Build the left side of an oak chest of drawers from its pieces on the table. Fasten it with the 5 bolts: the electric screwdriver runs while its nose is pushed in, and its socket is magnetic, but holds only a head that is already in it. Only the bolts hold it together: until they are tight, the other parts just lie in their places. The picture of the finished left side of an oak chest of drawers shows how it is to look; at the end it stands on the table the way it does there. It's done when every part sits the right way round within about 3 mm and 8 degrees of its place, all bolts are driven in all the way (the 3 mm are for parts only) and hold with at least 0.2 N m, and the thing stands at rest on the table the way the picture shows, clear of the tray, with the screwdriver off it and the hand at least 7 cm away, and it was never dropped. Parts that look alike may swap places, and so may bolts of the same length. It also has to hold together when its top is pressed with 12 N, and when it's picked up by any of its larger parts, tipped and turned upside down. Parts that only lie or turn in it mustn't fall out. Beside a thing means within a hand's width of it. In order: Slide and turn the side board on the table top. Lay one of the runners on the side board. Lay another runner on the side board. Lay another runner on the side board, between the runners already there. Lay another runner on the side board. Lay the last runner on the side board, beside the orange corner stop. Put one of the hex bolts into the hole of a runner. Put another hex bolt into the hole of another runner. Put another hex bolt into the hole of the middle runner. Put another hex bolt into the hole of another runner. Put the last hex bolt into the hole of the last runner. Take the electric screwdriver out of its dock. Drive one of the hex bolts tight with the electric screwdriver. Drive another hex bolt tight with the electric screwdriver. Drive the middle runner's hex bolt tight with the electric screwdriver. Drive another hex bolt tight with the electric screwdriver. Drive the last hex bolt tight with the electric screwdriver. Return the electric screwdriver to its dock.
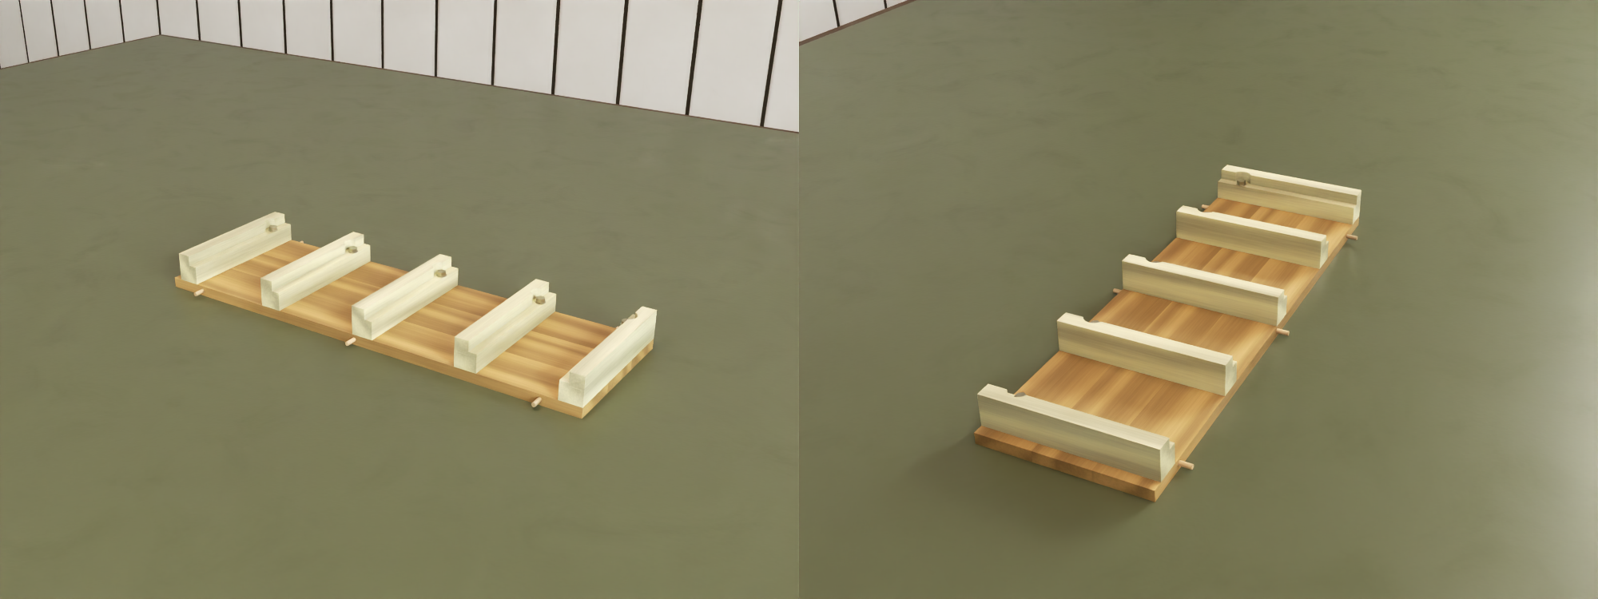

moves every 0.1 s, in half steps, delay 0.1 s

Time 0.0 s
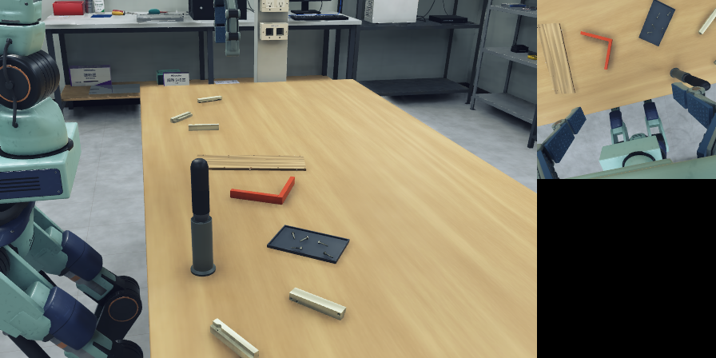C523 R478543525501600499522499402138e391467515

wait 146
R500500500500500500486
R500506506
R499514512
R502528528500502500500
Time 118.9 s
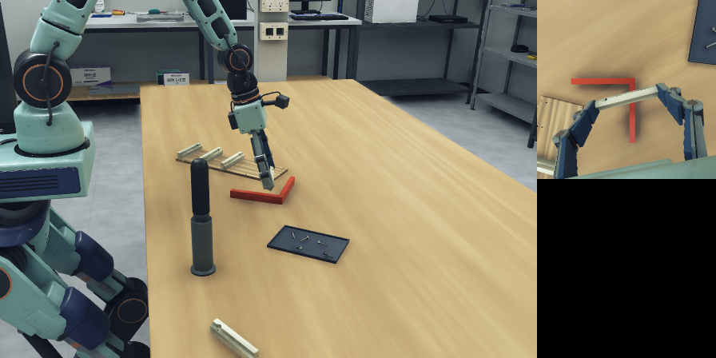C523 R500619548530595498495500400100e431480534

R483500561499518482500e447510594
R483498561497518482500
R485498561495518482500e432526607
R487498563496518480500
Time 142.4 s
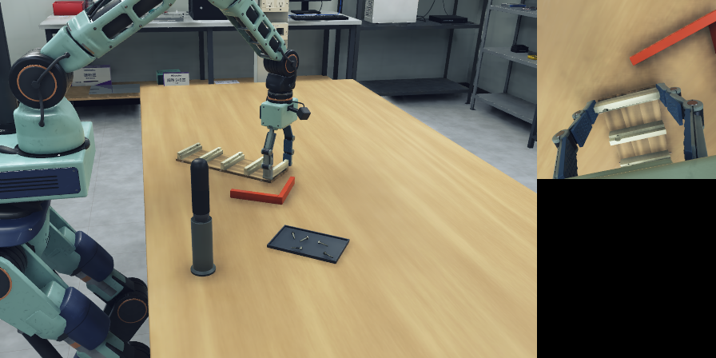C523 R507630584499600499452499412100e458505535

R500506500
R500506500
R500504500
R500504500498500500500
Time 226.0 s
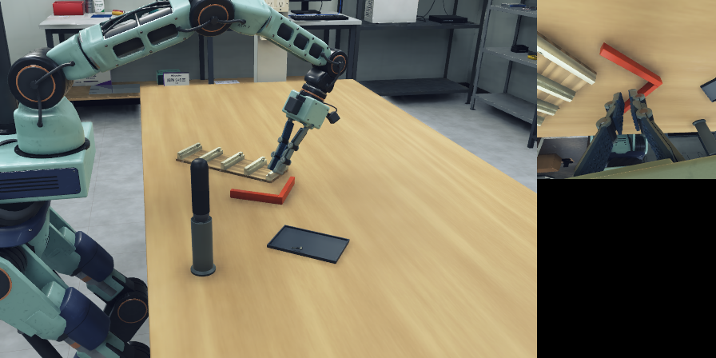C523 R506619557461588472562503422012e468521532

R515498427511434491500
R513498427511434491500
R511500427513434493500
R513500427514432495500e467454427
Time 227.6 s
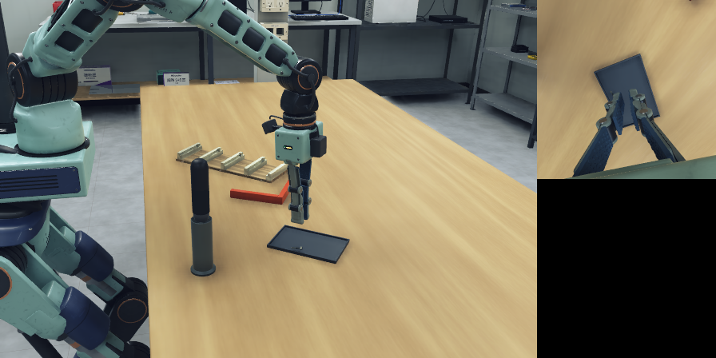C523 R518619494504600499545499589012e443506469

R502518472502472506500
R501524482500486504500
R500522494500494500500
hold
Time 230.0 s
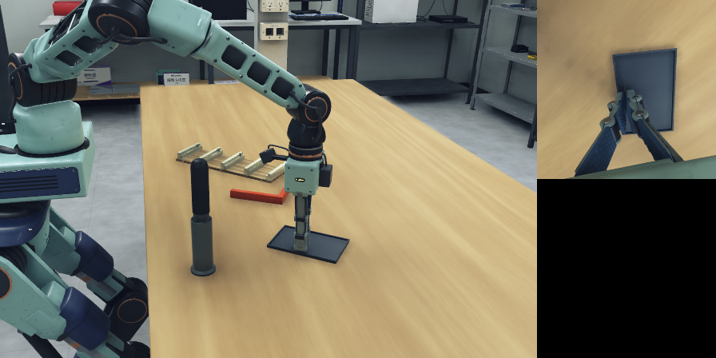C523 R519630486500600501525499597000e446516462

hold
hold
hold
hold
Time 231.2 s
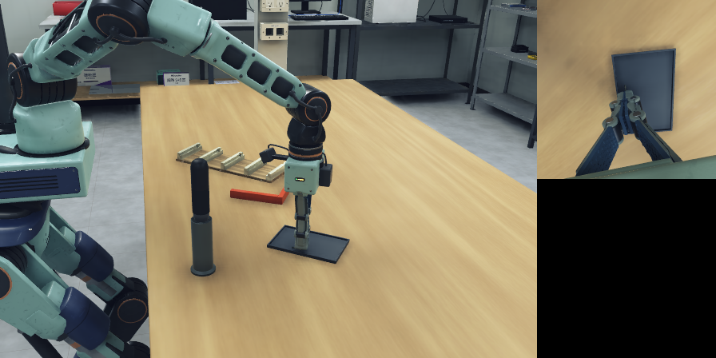C523 R519630486500600501525499597000e446516462

hold
hold
hold
hold
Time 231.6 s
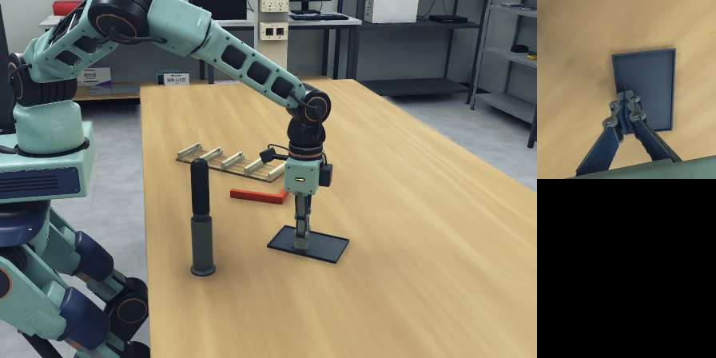C523 R519630486500600501525499597000e446516462

hold
hold
hold
hold
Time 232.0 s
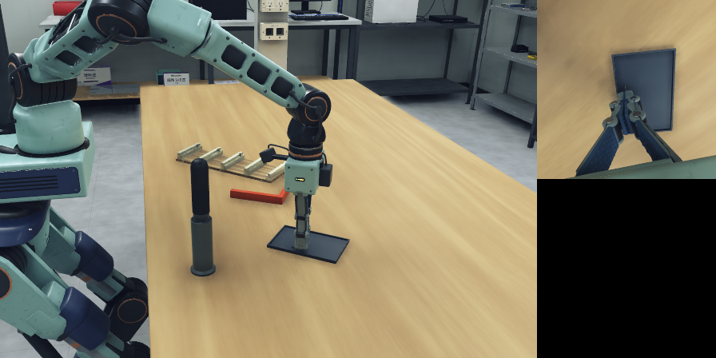C523 R519630486500600501525499597000e446516462

hold
hold
hold
hold
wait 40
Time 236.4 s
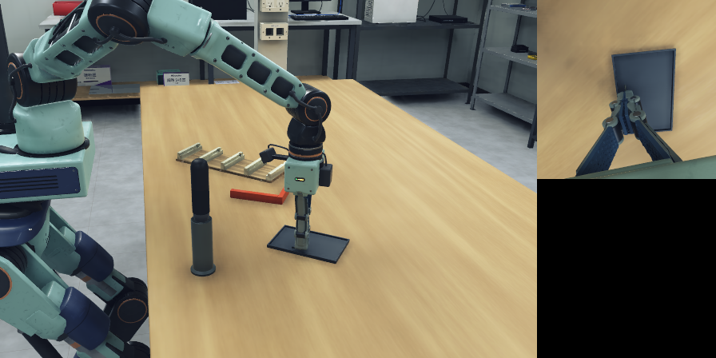C523 R519630486500600501525499597000e446516462

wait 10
R498506500
R498504502
R500504504
R500504506
R502504506
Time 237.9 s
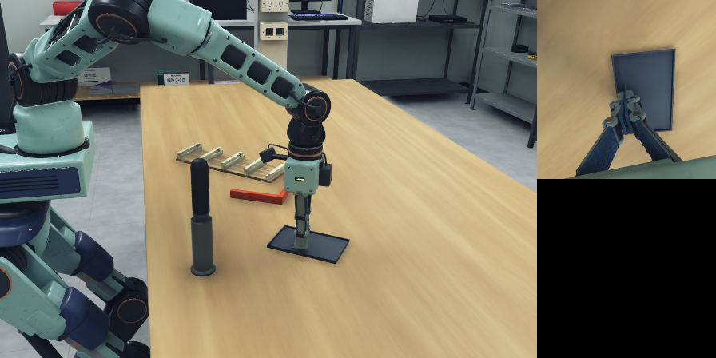C523 R519630486500600501525499597000e446516462

R500504506
R500504506
R500504506
R500500498
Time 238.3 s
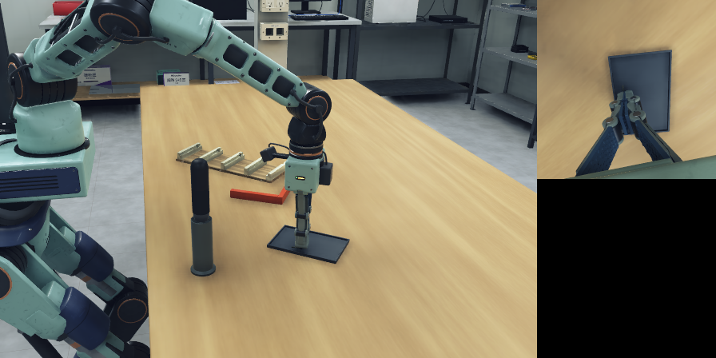C523 R519630488500600501525499597000e447516463

hold
hold
hold
hold
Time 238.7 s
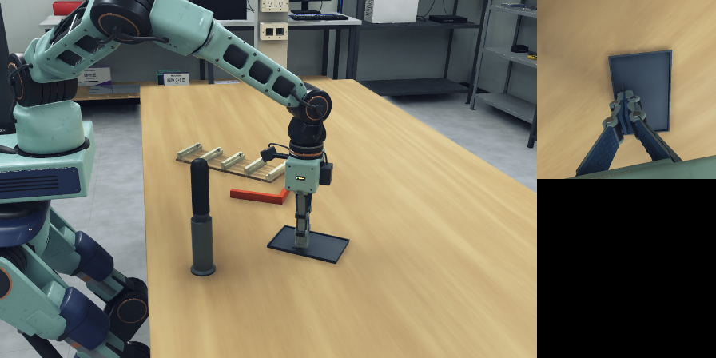C523 R519630488500600501525499597000e447516463

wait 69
R500498500
R502494500
R502490500500502500500
R500486500500504500500
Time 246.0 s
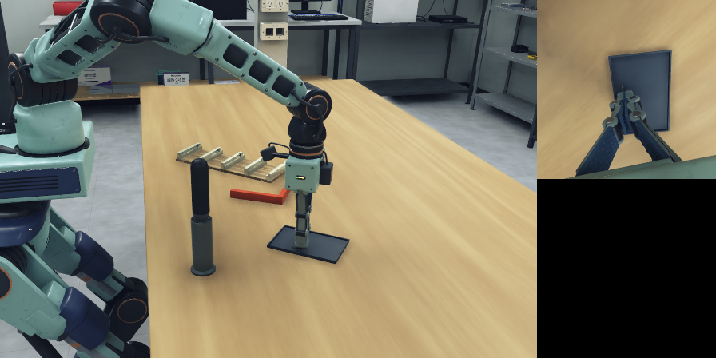C523 R519629488500600501525499597000e446516463

R500484500500512500500
R498486502500522500500
R498492502500532500531
R498494502500542500500
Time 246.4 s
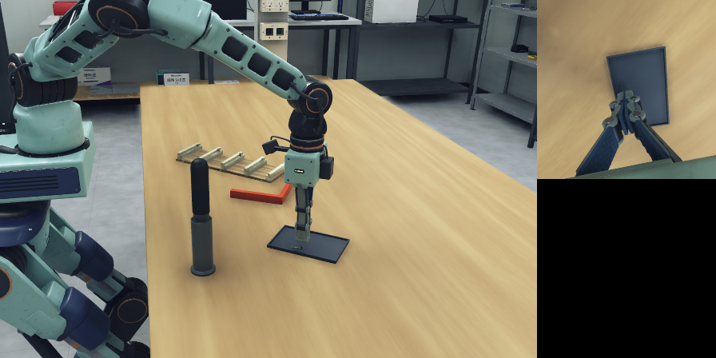C523 R519626488500600501534499594000e446513464

R500494502500550500500
R500494504500558500500
R498494504500564500500
R498496504500566500500e503486516
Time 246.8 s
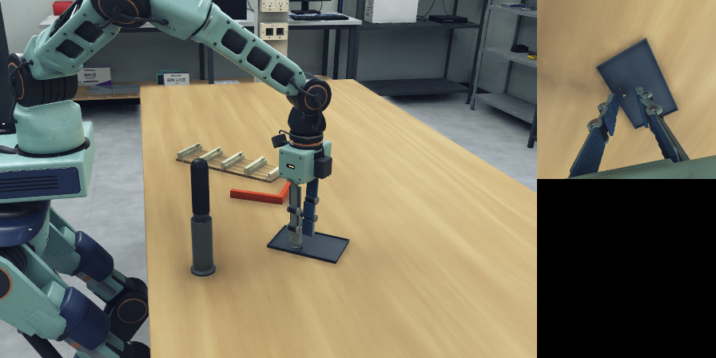C523 R519625488501600501566499575031e446510467

R500496504500566500500
R500496504500566500500
R498494506500566500500
R498496504500564500500
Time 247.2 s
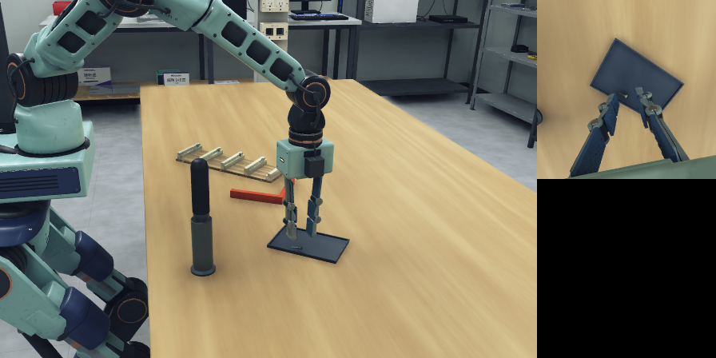C523 R518624489501600501594499533031e446506472

R498496504500560500500
R500496502500552500500
R500496504502544500500
R498498502502536502500
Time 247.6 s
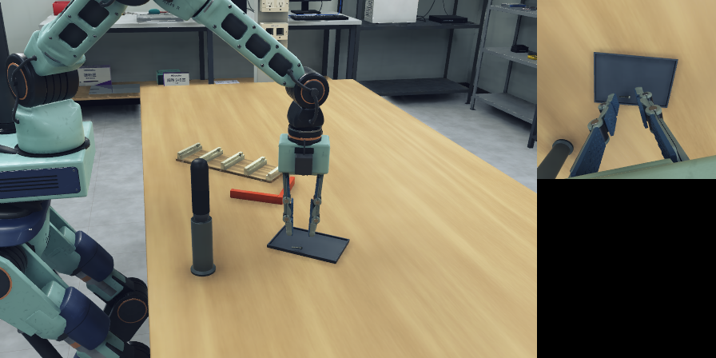C523 R518623490501600500599499489031e447503477

R498498502500526502500
R500498502500516500500
R500500500500510500500
hold
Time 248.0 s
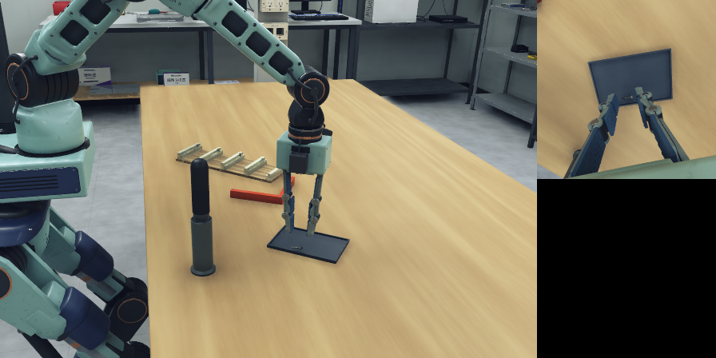C523 R518623490501600501595499468031e447502479

R500500500
hold
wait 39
R500502500
R498508496
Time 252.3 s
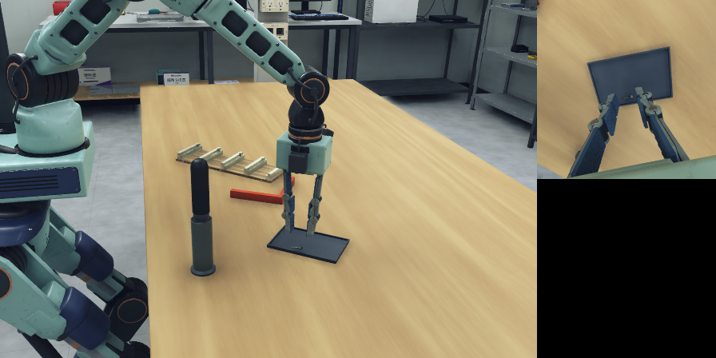C523 R518623490501600501594500466031e447502479

R497516492500502500500
R495522490500504500500e503512488
R497526492
R498524496
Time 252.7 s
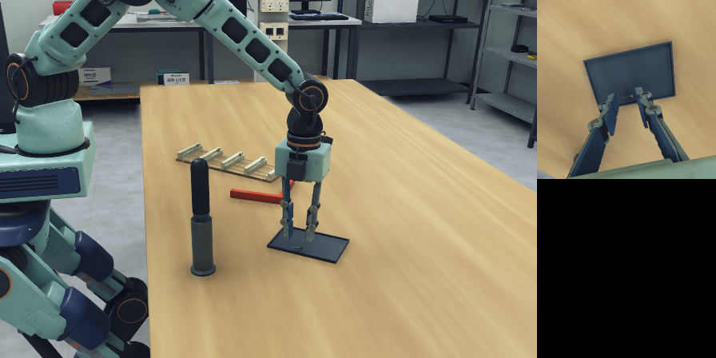C523 R517626488501600501594500465031e448503477

R498520500
hold
R500502500
hold
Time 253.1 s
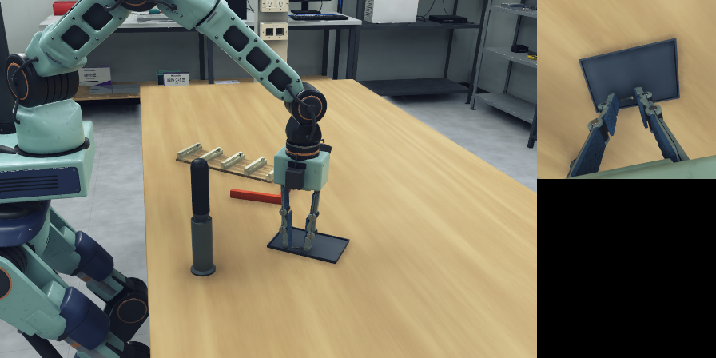C523 R516630488501600501594500465031e449505477

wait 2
R500502500
R500504500
R500506500
hold
R500504500
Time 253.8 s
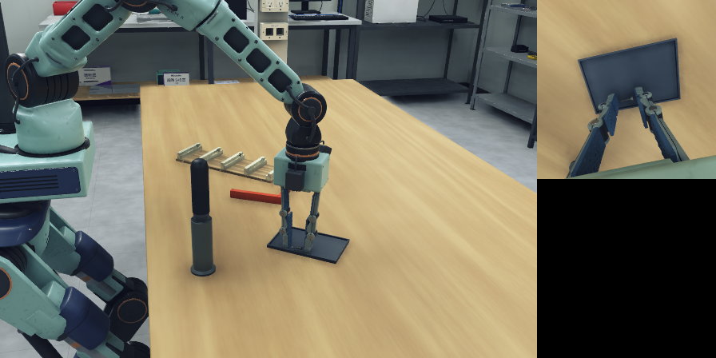C523 R516631488501600501594500465031e449506477

R500504500
R500500500
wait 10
R500500500500502500488
hold
hold
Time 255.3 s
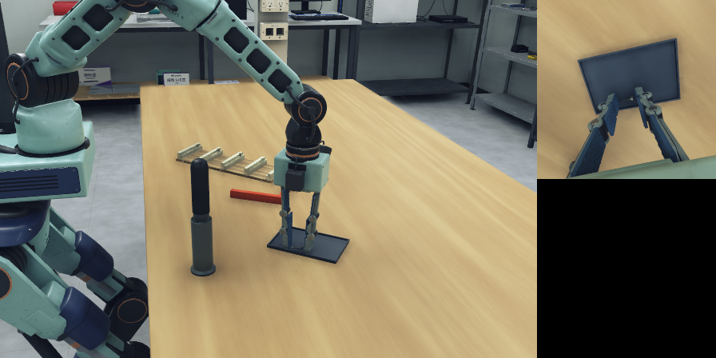C523 R517631488501600500593499464029e449506477

hold
hold
R500498500500500500497
R500498500500500500497
R500500500500500500497
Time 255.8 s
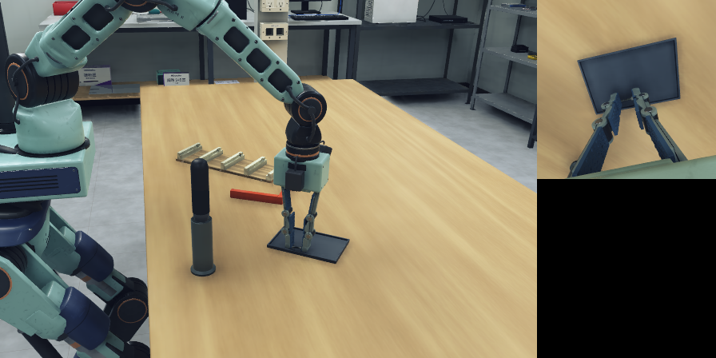C523 R517630488501600500593500464022e449506477

R500500500500500500497
R500500500500500500497
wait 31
R500496500
R500492502500504500500
R502494504500514500500
